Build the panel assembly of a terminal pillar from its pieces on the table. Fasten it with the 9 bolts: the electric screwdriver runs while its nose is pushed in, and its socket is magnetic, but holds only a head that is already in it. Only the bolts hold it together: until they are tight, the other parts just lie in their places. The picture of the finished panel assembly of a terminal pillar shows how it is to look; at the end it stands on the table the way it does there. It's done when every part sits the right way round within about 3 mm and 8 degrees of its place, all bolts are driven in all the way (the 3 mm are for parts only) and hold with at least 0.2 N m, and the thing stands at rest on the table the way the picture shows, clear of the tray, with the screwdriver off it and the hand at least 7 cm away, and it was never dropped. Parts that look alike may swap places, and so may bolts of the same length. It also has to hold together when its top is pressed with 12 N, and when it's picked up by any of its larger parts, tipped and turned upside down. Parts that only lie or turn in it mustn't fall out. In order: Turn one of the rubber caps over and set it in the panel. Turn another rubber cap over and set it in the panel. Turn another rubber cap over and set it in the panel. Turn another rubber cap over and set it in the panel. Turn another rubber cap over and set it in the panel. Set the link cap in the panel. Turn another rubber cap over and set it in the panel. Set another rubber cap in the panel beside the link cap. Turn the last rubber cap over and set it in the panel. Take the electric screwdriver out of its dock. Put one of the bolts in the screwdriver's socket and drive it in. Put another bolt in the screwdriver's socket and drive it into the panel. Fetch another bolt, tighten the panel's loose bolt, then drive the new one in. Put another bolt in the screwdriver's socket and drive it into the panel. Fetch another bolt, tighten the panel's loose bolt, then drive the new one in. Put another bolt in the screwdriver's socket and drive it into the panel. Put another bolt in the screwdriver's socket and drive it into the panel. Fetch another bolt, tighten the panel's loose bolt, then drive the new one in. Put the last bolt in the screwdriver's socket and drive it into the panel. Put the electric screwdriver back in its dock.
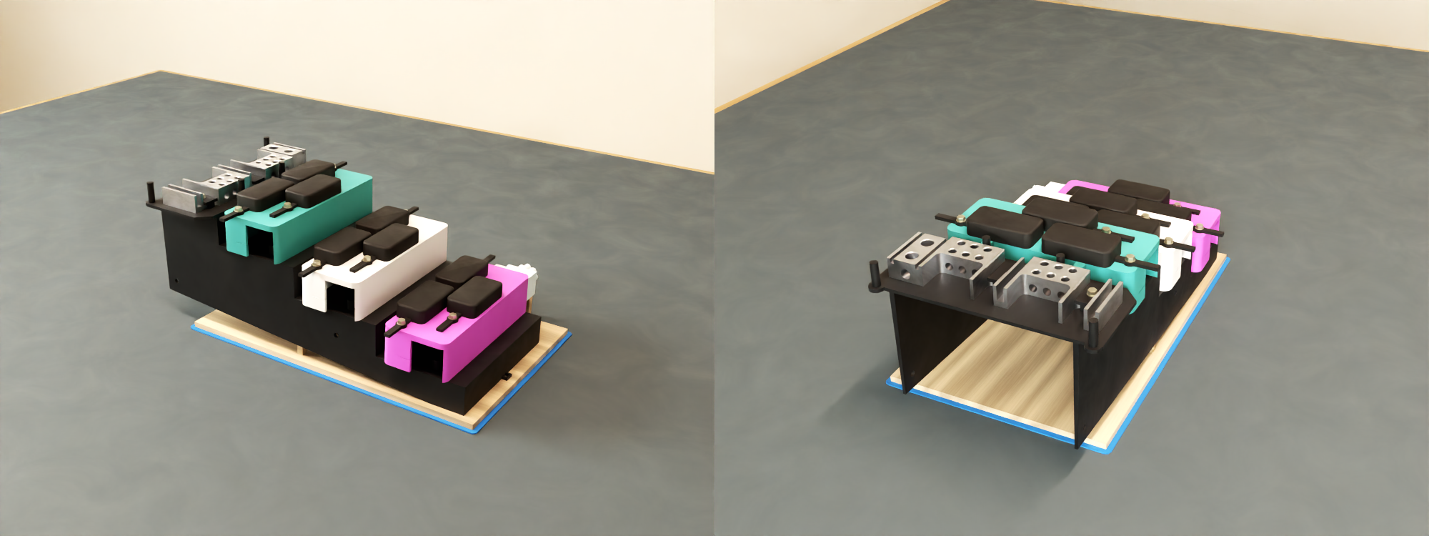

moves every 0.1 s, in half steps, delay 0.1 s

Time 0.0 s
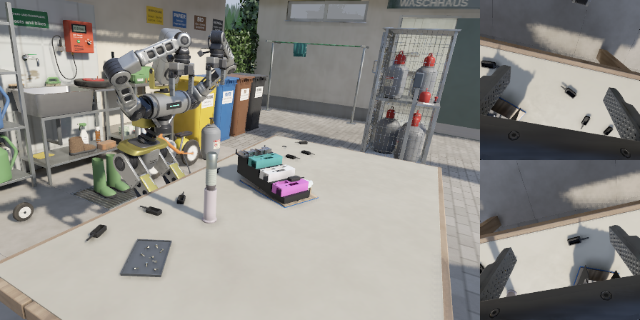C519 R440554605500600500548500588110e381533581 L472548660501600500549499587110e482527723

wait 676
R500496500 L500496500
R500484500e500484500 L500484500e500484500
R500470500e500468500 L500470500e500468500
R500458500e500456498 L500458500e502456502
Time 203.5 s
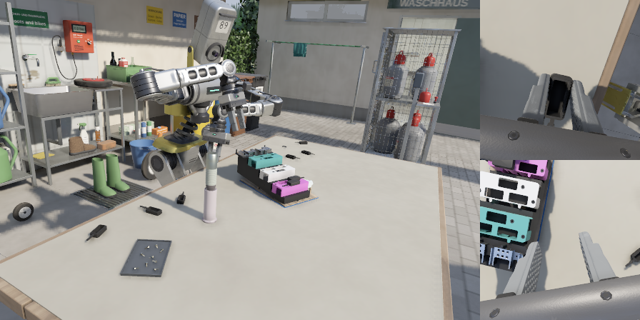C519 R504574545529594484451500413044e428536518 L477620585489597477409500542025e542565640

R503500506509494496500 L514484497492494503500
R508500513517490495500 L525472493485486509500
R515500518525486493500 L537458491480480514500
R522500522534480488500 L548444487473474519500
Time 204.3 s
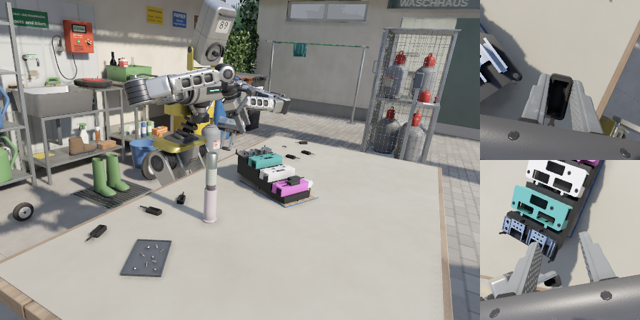C519 R510573552541588525473537411044e422542517 L492602581481582446402489518025e554566660

R529492527542478476500 L557434490468474534500
R527490526542478474500 L561438489468476536500
R525490524542480472500 L561440489468478538500
R525492524541482470500e504518499 L565442486467480541500e497528570
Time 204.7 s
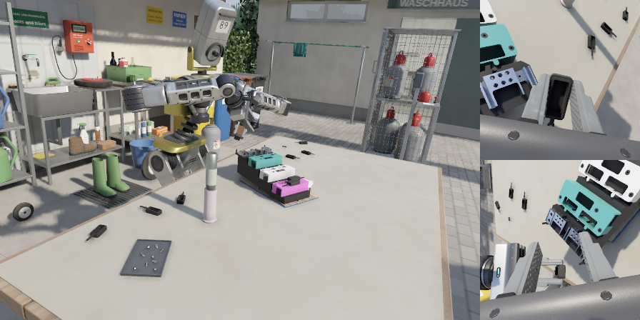C519 R517571558548566558497567426044e420547517 L505587579475560424406466504025e557572678

R527490524541484468500 L567446486467482543500
R526488522539486468500 L567452490469486544500
R524488518539486468500 L566456494469490544500
R521488516535488469500 L564458494469492544500
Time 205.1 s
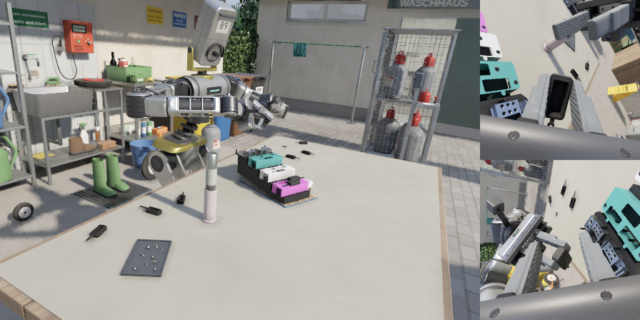C519 R522569563551533580522585451044e422553517 L519575576472531409421439503025e556578692

R519488513530492474500 L560458493469494544500
R514490508521496482500 L553464492473496540500
R507494505514498487500 L548470493478498535500
R503496504509500492500 L534478496482500526500
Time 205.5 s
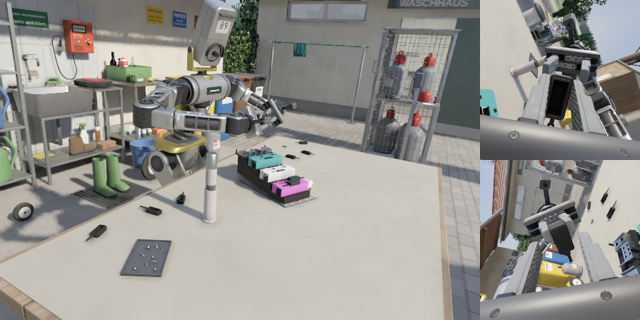C519 R527567566549504587541587473044e428560517 L532567575471501404444419516025e552585697

L522486498489500516500
R500500500 L510494500493500507500
hold
L500500500
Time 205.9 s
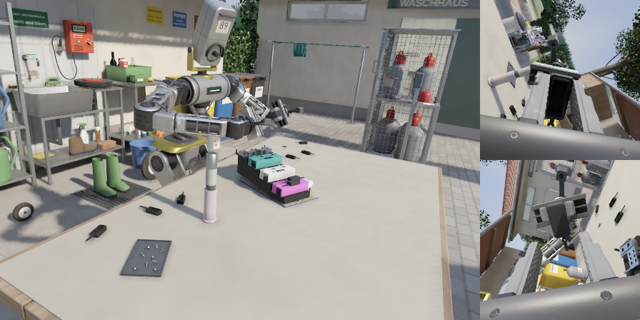C519 R527566566549499587544587476044e428561517 L538563574471488405456414525025e547593694

hold
hold
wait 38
R501500506
R507500515
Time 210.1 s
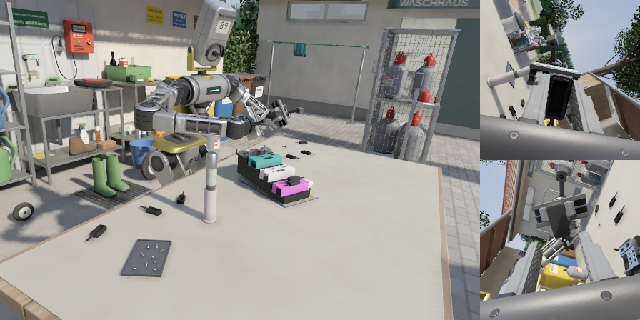C519 R527566566549499587544587476044e428561517 L538563574471487405456414525025e547594694

R513500526498500498500
R519500535
R521500539498500498500
R518500533
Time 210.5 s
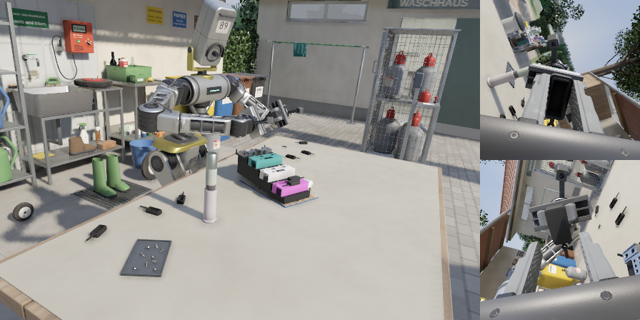C519 R530566573549500587544586476044e431562517 L538563574471487405456414525025e547594694

R512502522
R509502515
R506502511
R505502507
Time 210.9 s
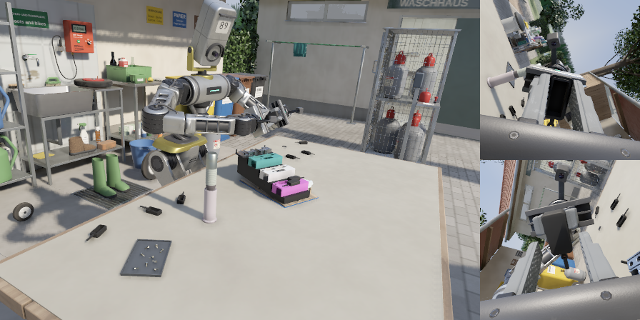C519 R533566577549500587545586475044e435563517 L538563574471487405456414525025e547594694

R503502506
hold
hold
R500500500500500500460
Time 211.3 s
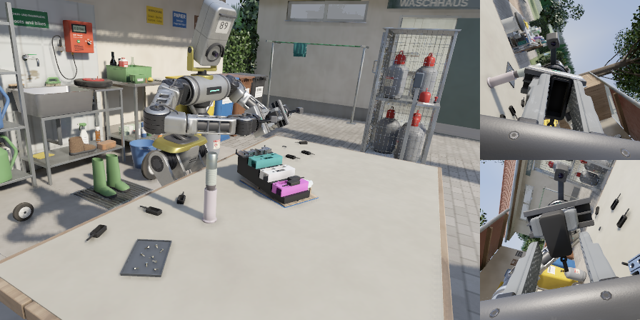C519 R534567578549500587545586475044e436563517 L538563574471487405456414525025e547594694

R500500498500500500460
R500500498500500500467
hold
hold
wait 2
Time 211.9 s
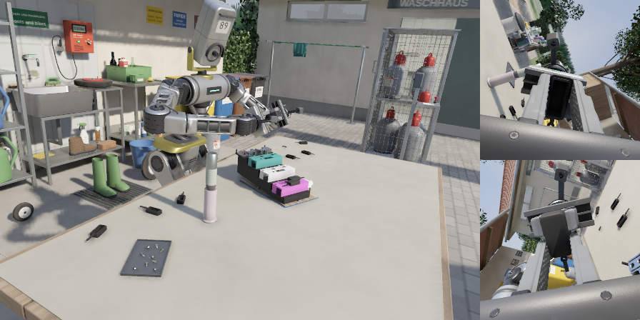C519 R533567578549500587545586475024e436563517 L538563574471487405456414525025e547594694

hold
hold
hold
R500500500
hold
L500500500500500502500
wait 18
L500498500500500502520
L500500500500500500500
hold
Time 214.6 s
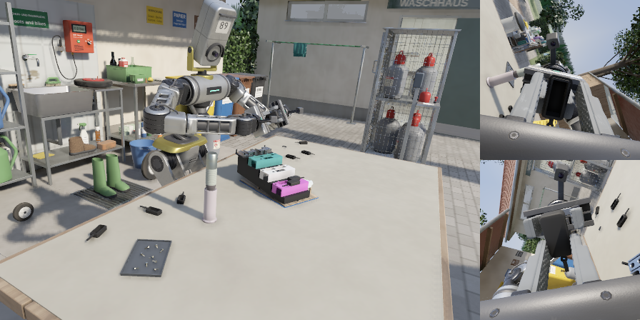C519 R533567578549500587545586475024e436563517 L538563574471487405457413525045e547594694

L500500500
hold
R499502496498500500500 L501502506
R497504492496500501500 L504504513
R497510484488500502500 L511510528506500499500
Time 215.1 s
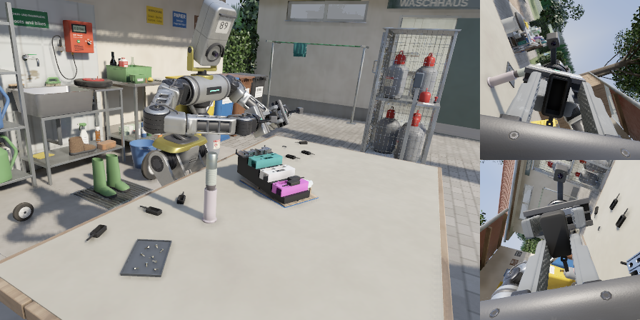C519 R533567578549501587545586474024e436563517 L538563575471487405456414525045e547594695

R502518477476500504500 L518520543514500497500
R508528476464498505500 L525532557524500496500
R514534475454496506500e522458496 L527544568535500494500
R517538472449494509500 L532554575543500492500
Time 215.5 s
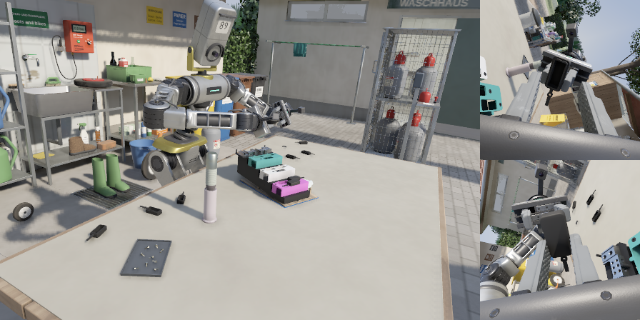C519 R534572573548520586543580457024e436559517 L542569586472501404454412512045e548590705

R521540468445494510500 L537558579549500489500
R521542468443492510500 L539560582551500489500
R519542468443490512500 L540562586553500490500
R517542468446488514500 L542560588553498490500
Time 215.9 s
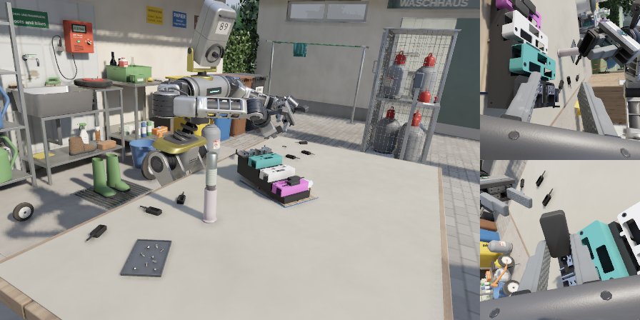C519 R538581566540557572541559430024e444550517 L551582604474538411448417480045e549576720

R514542467446486514500 L544558585553498488500
R512542467446484516500 L542560586553498488500
R514540467448482518500 L541562588553496488500
R514536467449482520500 L541562590550496487500e496474511
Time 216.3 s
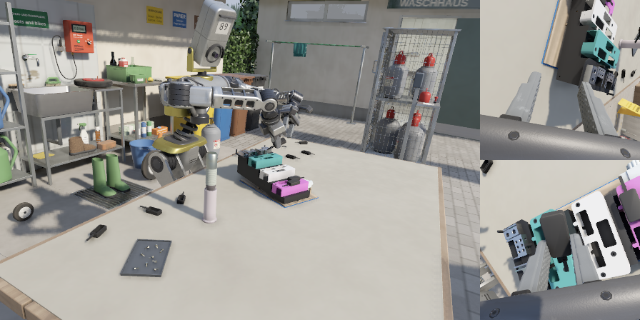C519 R542590559525586546545532416024e455542521 L560595623480572433442436449045e548567727

R512534467449480520500 L543560590550498487500
R511536470453482519500 L545558589552496486500
R509540472459484520500 L544558587552496486500
R506538479468486516500 L539556582548496487500
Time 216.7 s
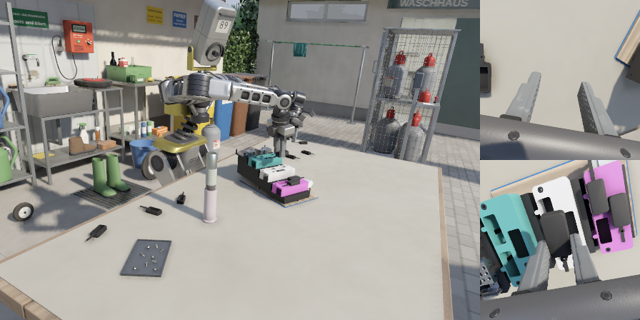C519 R544598552506599513554508416024e469536528 L569608644490593466440467428045e547563729

R502538489479490510500 L532552573545496488500
R499534496489494506500 L525548558537496489500
R500524502494498503500 L520544541527498491500
R501514504 L513538526515498495500
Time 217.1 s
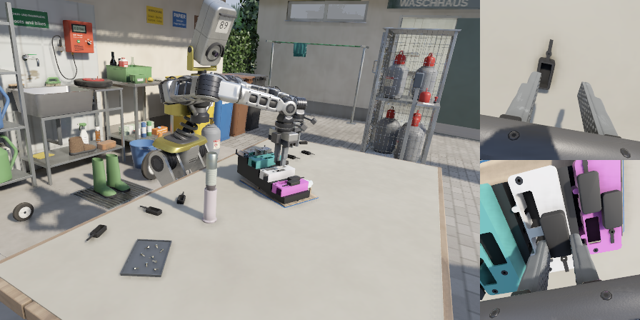C519 R545606550498600499559500419024e477536533 L576619658499600495440495420045e548564727

L504526513506500499500
L501514504502500500500
L500506500
R500500502
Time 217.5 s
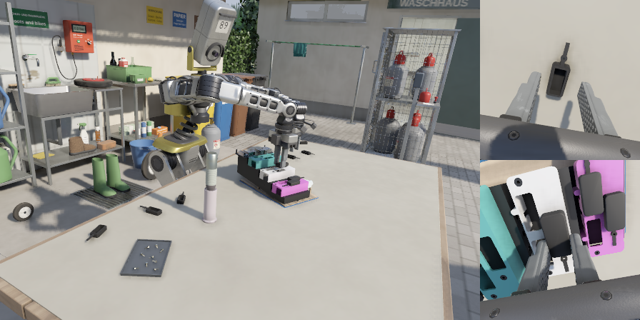C519 R545607550498600499559500419024e477537533 L577624661500600500441500420045e548565727

hold
L500500500
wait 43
R498504498503500506500 L496504503
R493510497506500513500 L489510508
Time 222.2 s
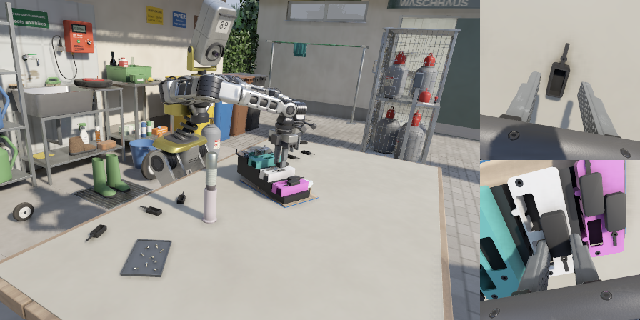C519 R545607550498600499559500419024e477537533 L577624661500600500441500420045e548565727

R493514497509500517500 L482520515
R493514497509500517500 L475528521500502500500
R495510497506500511500 L475528521
R498508498 L484524513
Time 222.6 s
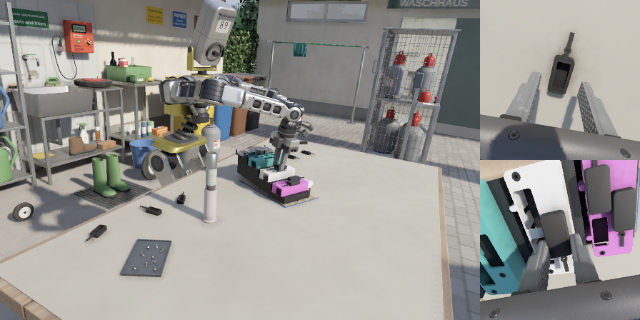C519 R543610550487599505558512420024e481540535 L574628664500600501440500420045e546566730

R500506502 L493520505
R503502504 L498518502
R507502505 L500516500
R507502505 L500512498
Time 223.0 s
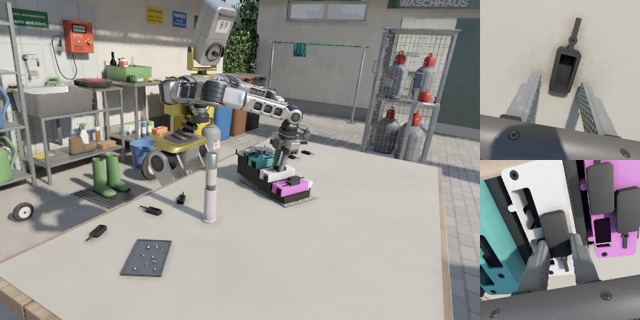C519 R543611550486599506558513420024e482541536 L571633666500600500440500420045e545566732

R507502505502500498500 L500506498
R507504505503500495500 L500504498500500500460
R507506505505500493500 L500502500500500500460
R505506503504500491500 L500500500500500500460
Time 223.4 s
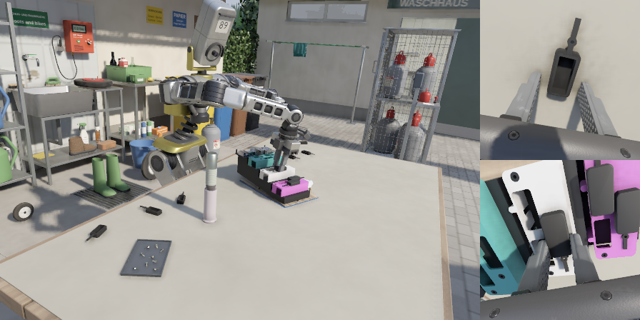C519 R544611550486599507558514420024e482542536 L571635666500600500440500420043e545567731

R504506501 L502500500500500500490
R504504497501502496500 L502500500500500500490
R503504495 L502500500500500500490
R505504493499500496500 L500500500
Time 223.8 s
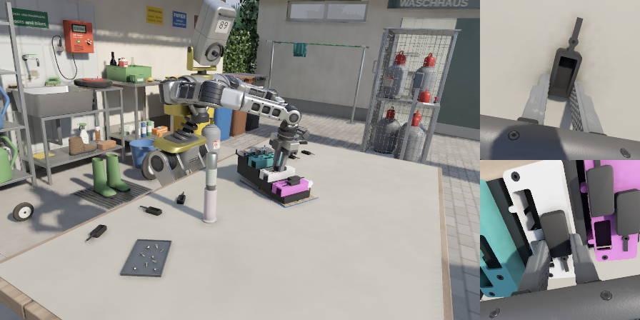C519 R543611550489599509558514420024e480542534 L571635666500600500440500420025e545567731

R504504491497500494500 L500496500
R505504493492500491500 L502488500
R503504493490502492500 L502476500
R503506493493504495500 L502464498
